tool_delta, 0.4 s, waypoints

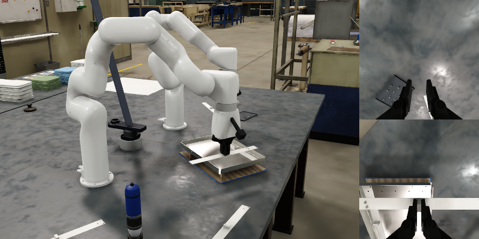R 160 544 1276, 0 100 0, -89 0 -46, 7. L 250 549 1899, 0 100 -2, -100 1 1, 28. Camera 1432, 0 32 95, 100 1 0

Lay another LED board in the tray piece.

R465473498500500442493 L417516497500498440500
